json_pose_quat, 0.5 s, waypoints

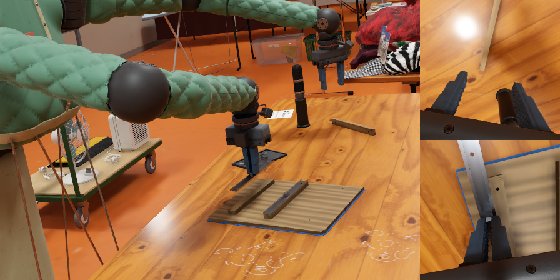R 613 191 68, 0 0 -100, 99 -17 0, 7. L 715 763 150, 0 0 -100, -66 -75 0, 60. Camera 1191 -1274 635, -41 87 -29, 91 38 -15
{"right": {"position": [0.613, 0.191, 0.068], "rotation": [0.001, -0.765, -0.644, -0.001], "gripper": 0.007}, "left": {"position": [0.715, 0.763, 0.150], "rotation": [0.001, -0.936, 0.353, 0.001], "gripper": 0.060}}

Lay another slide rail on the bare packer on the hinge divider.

{"right": {"position": [0.622, 0.145, 0.051], "gripper": 0.000}, "left": {"position": [0.715, 0.762, 0.150]}}
